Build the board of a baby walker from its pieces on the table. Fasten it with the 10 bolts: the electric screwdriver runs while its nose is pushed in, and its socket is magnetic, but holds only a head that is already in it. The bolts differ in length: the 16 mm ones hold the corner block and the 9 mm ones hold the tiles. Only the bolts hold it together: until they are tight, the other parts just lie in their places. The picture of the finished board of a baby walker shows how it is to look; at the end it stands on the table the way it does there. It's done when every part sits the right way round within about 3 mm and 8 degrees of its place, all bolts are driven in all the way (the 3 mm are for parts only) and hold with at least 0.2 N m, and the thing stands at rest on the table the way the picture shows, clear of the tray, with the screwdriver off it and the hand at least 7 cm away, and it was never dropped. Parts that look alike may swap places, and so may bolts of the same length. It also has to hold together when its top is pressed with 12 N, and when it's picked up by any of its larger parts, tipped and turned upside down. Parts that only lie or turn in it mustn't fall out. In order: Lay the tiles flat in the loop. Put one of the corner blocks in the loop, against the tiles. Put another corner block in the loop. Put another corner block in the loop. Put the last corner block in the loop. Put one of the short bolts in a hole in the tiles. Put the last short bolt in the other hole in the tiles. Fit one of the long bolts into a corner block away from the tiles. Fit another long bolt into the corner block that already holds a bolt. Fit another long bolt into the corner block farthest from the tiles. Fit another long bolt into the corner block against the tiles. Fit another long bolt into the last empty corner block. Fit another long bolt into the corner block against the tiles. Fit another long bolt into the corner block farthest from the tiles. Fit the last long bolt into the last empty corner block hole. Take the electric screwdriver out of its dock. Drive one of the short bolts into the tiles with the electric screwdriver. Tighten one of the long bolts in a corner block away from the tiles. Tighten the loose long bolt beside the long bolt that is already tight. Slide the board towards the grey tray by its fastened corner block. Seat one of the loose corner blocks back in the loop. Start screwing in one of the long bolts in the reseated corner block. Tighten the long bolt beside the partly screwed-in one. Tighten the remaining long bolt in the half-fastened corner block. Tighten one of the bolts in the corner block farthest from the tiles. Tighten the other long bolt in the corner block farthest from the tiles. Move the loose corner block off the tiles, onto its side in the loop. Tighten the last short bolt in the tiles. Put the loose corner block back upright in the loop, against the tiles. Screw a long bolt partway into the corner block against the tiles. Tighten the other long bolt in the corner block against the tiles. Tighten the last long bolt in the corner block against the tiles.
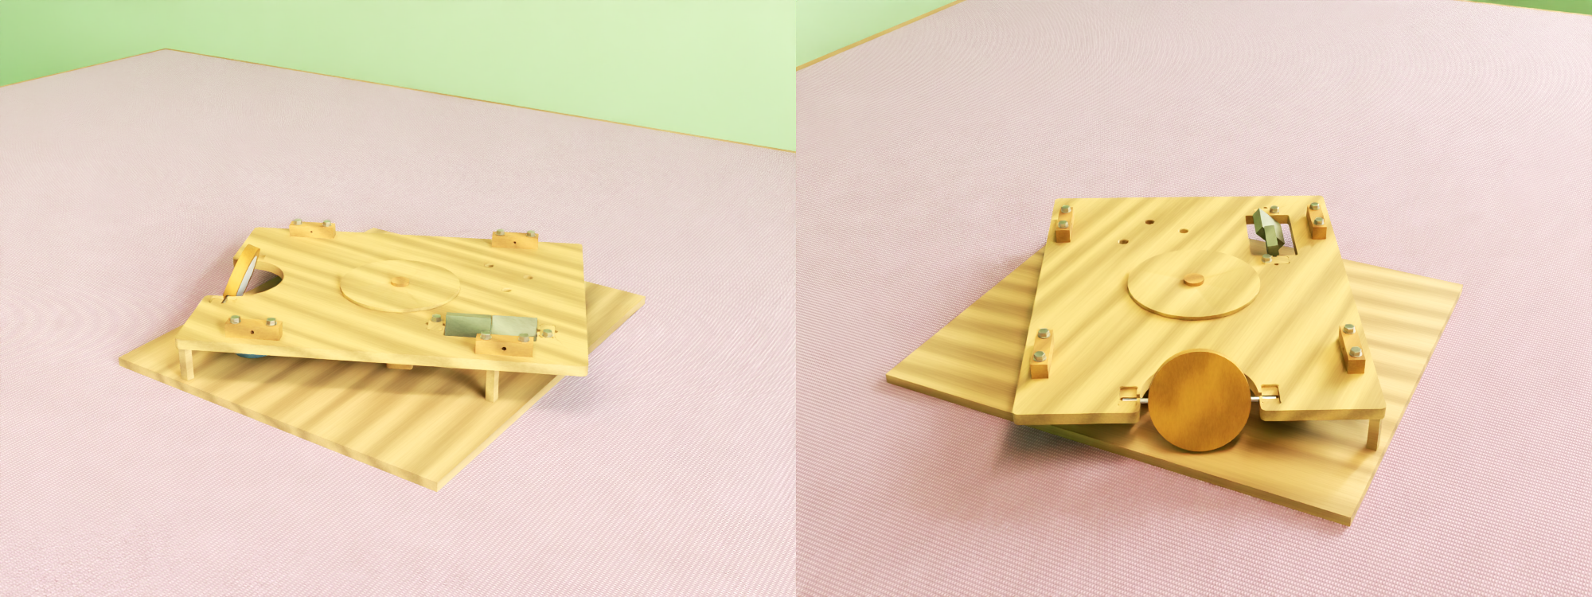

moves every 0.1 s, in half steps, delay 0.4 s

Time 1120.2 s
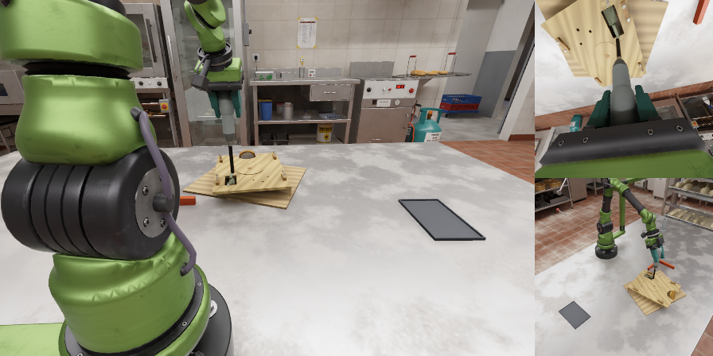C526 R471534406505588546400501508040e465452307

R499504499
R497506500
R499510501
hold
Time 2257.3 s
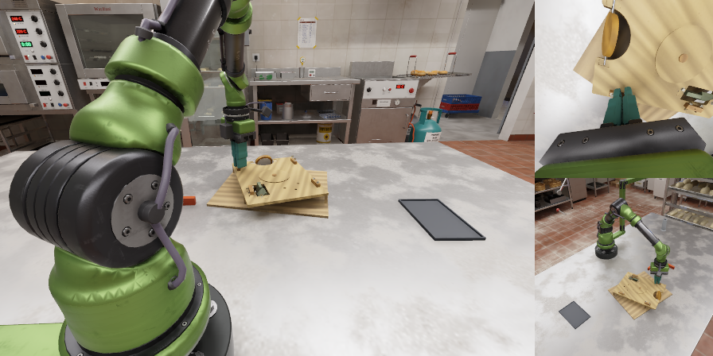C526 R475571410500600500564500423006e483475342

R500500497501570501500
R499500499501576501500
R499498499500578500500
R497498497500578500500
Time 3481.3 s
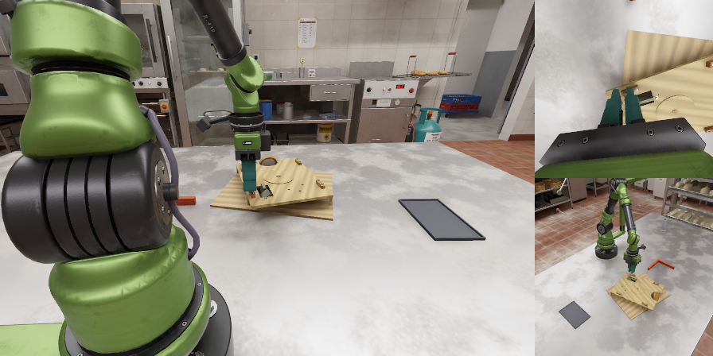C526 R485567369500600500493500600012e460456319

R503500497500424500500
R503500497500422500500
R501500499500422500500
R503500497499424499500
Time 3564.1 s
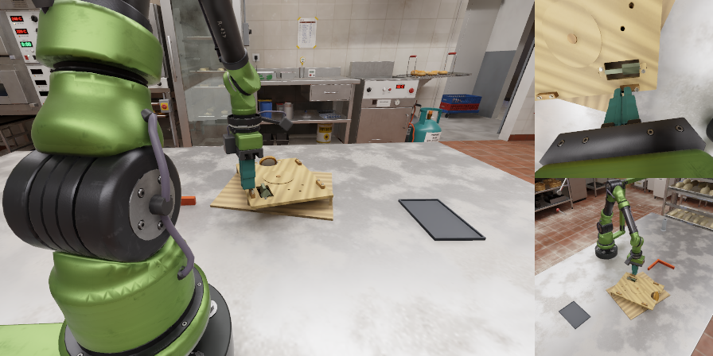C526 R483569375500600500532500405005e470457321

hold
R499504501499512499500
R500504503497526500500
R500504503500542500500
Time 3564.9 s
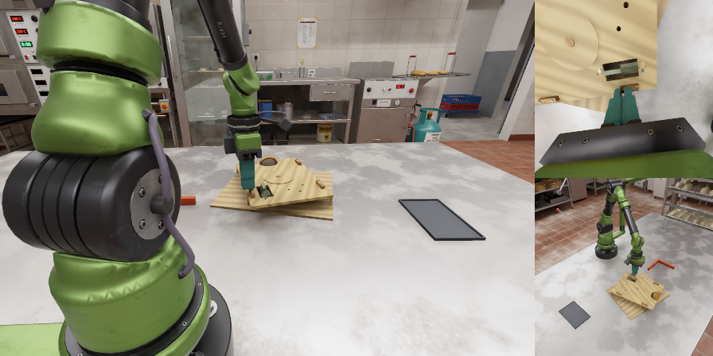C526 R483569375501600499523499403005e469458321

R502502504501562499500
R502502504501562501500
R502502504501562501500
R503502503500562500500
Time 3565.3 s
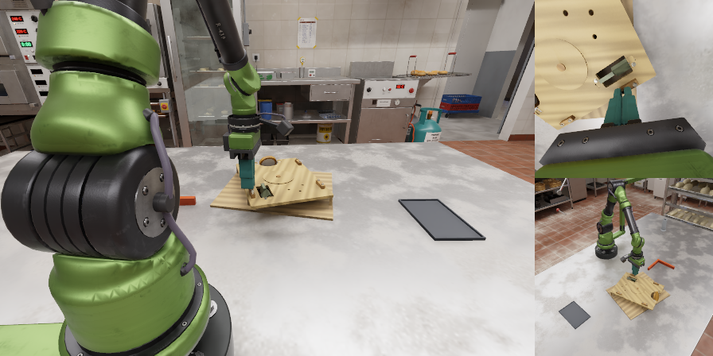C526 R483569375500600499481499402005e468458322

R503502503500562500500
R503502503501562499500
R503502503501562499500
R503500503500562500500
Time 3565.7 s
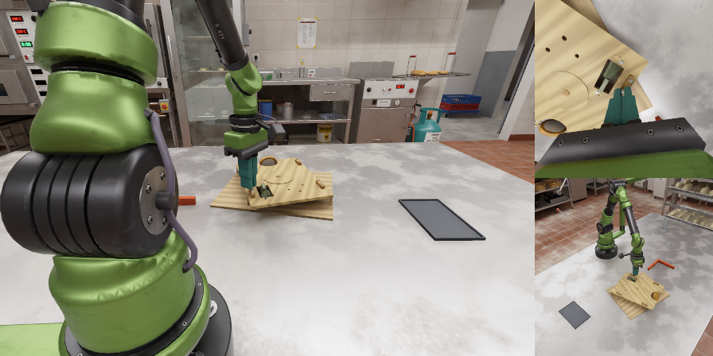C526 R483569376500600499440499420005e466458323

R503500500500562500500
R503500500500562500500
R503500500500560500500
R503500500500560500500
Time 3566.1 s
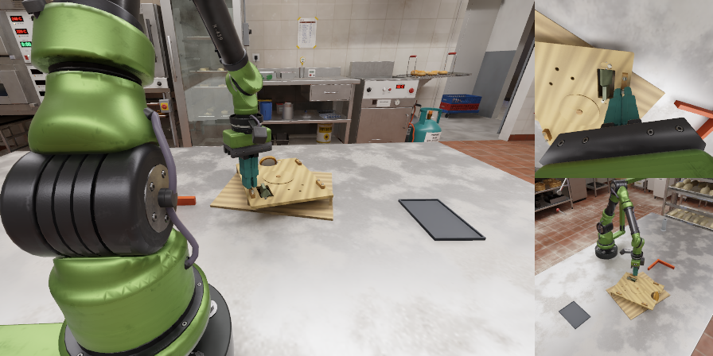C526 R484570376500600500411500454005e464458324

R503500500500562500500
R503500500500562500500
R503498500500560500500
R501498499500560500500e480504504
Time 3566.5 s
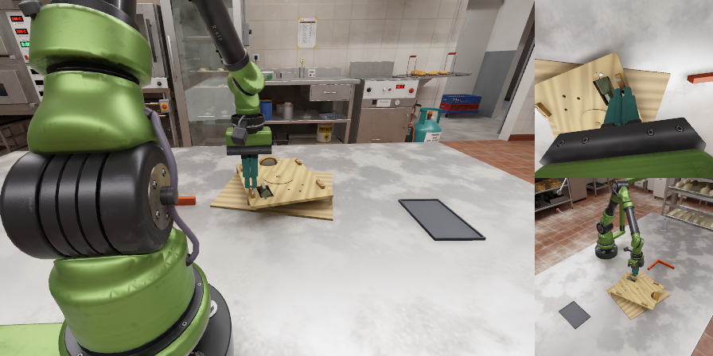C526 R485570377500600500400500498005e462459325

R503498500500562500500
R501498499500562500500
R503498497500560500500
R501500496501560499500
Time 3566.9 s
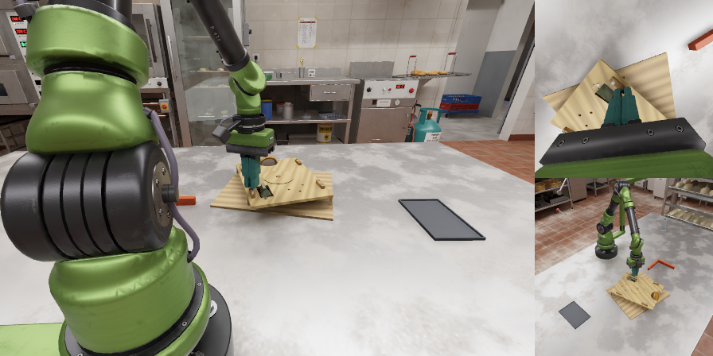C526 R485570376500600500409500542005e460459325

R501500496500560500500
R501500496500562500500
R501500496500560500500
R501498499500548500500
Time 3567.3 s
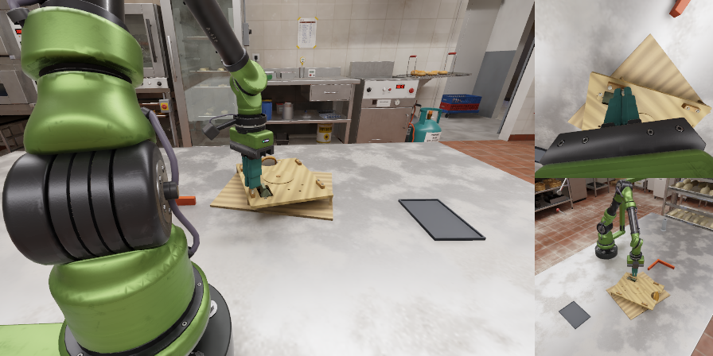C526 R486569376500600500437500578005e456460326

R500498500500534500500
R500498500500518500500
hold
hold
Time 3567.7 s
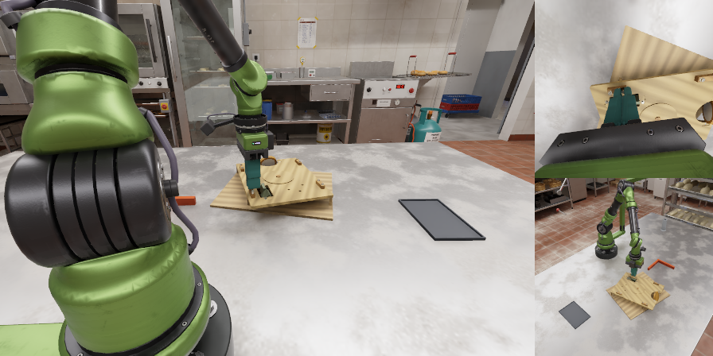C526 R486569375500600500477500597005e453461327

hold
hold
R500498500500500500515
R500498500500500500506
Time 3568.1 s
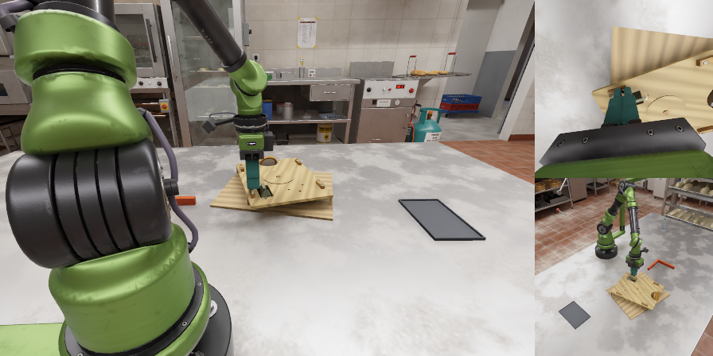C526 R486569375500600500493500600005e452461327

hold
hold
hold
hold
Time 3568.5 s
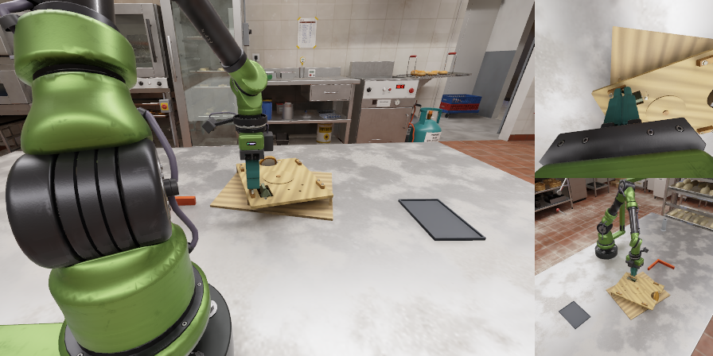C526 R486569375500600500493500600005e452461327

hold
R500496500
R500492500
R500490500
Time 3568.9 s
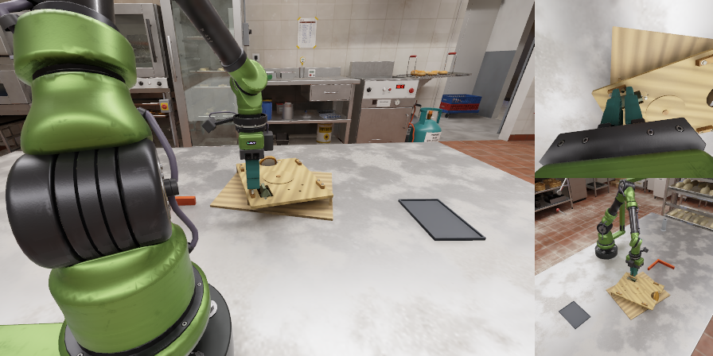C526 R486569375500600500493500600011e452461327

R500492500
hold
R500500500500498500504
R500500500500484500500
R501500501500468500500
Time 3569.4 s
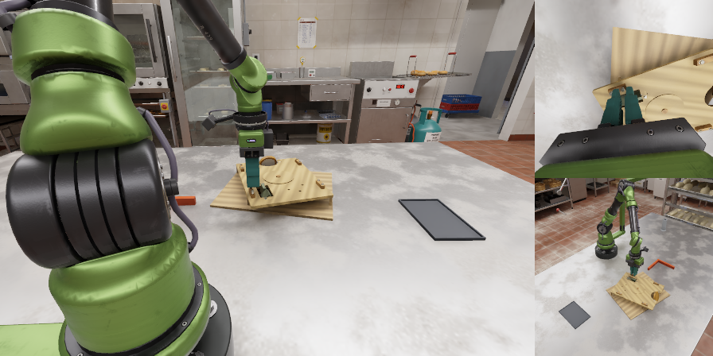C526 R486568375500600500493500600011e452460326

R500500503500448500500
R497500506500432500497
R499500504500424500500
R499500501500424500500
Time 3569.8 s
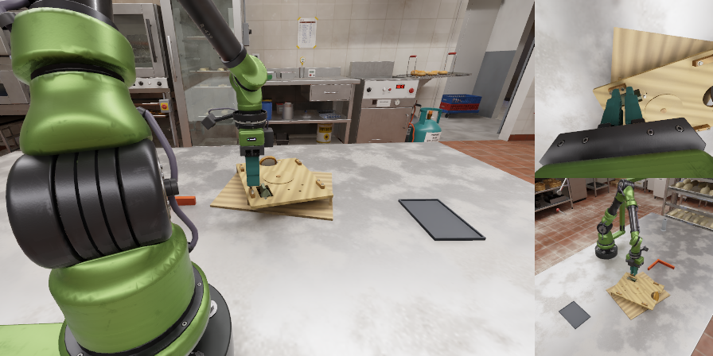C526 R486567375500600500489500599013e452460326

R499500501500424500507
R497500503499424499500
R497500503499422499500
R496500502499422501500
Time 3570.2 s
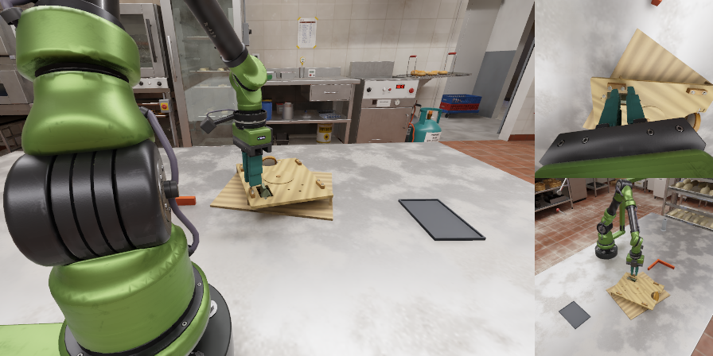C526 R486567376500600500446500584015e456459325

R496500502499424501500
R496500502500424500500
R496500499500424500500
R494500497500424500500
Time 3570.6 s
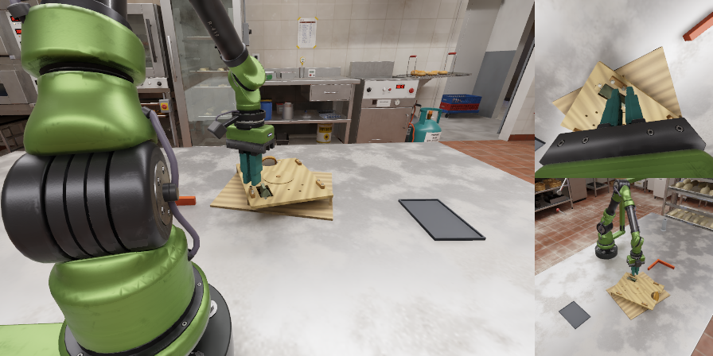C526 R485567376501600500409501542012e459459324

R496500499500424500500
R499500499500424500500
R497500497499424501500
R497502497499424501500
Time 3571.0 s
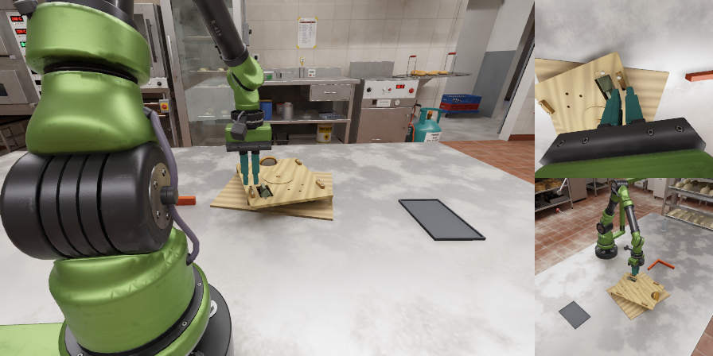C526 R484567377500600500401500486012e462458323

R497502497500422500500
R497500497500422500500e504498496
R498498496500424500500
R498500496500424500500
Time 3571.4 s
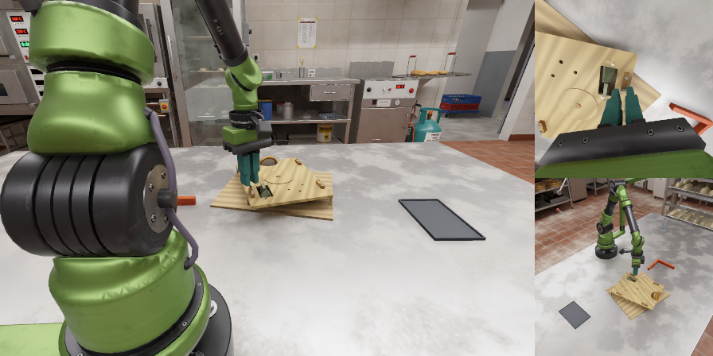C526 R484567376500600499424500435012e465458322

R500500494500424500500
R500500494500426500500
R501500496500438500500
R501500499500456500500
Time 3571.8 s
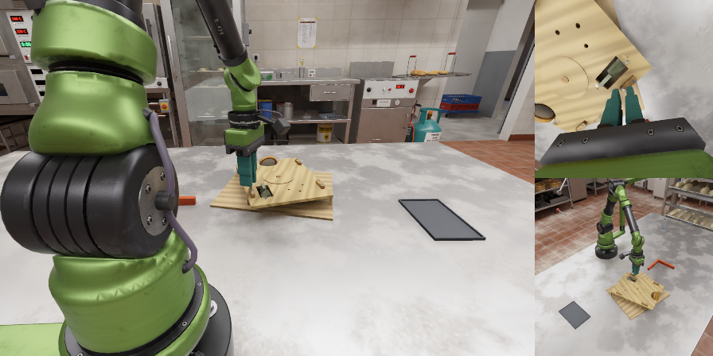C526 R483568375500600499471499404012e467457321

R501500501500476500500
hold
hold
hold
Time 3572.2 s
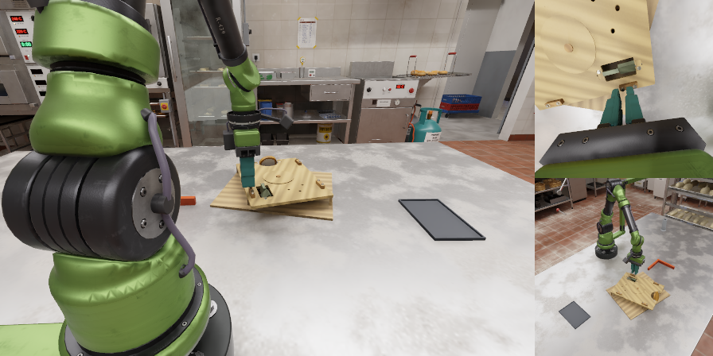C526 R483568374501600499522499402012e469457320

hold
hold
hold
hold
hold
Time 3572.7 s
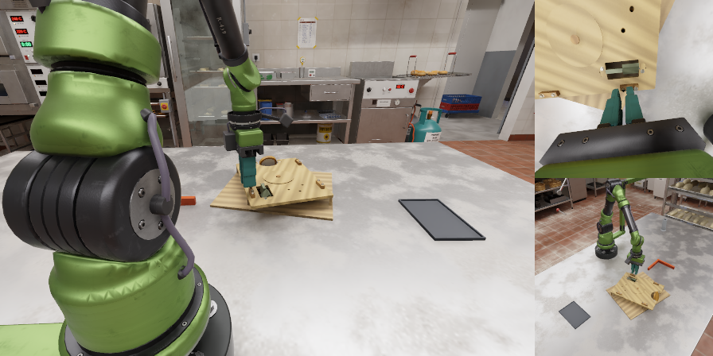C526 R483568375501600500532499405012e469457320

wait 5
R500502500
R501504499
R501504499
R500504500
R497504500
R497504500
R499504499
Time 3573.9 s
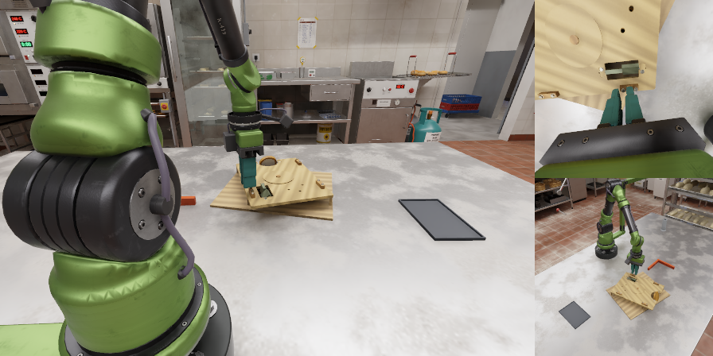C526 R483568374501600500532499405012e469457320

R500504500
hold
R500502500
hold
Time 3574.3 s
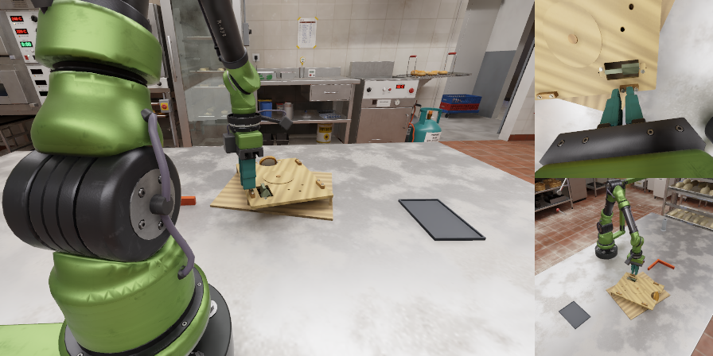C526 R483569374501600500532499405012e469457321

hold
hold
hold
hold
hold
R501500501
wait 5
R499500501499500501497
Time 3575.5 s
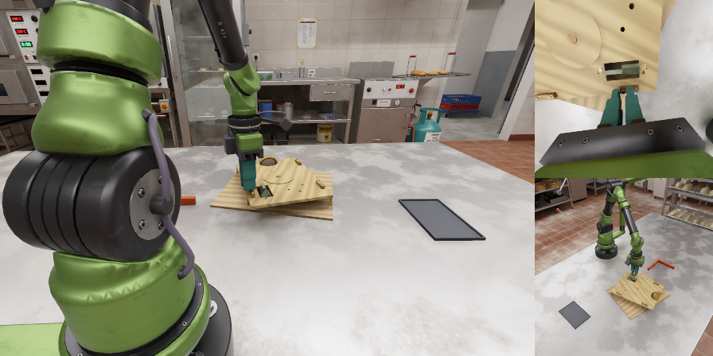C526 R483570375501600500532499405012e470457321

R499500501499500501507
R500500500
R500500500501500499497
hold
R500500500500500500497
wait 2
